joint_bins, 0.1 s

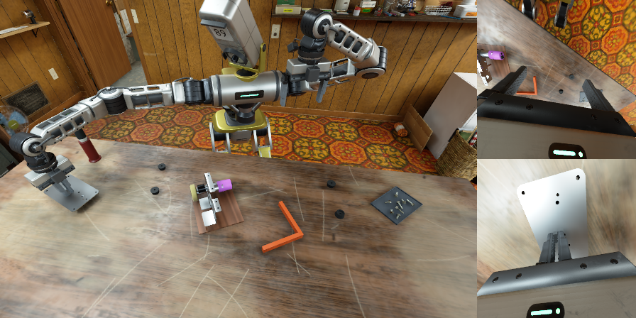R joints 124 83 -126 51 -85 90 -84, 330 -690 35, -1 -1 -100, -78 63 0, 8. L joints 125 33 -75 100 128 -115 80, 320 120 297, 0 1 -100, 0 100 1, 110. Torso joints 228. Base. Camera 913 -185 635, -72 12 -68, 17 98 -1

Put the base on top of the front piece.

132 127 131 132 125 134 134 1 128 128 128 128 128 128 128 255 128 128 128 128
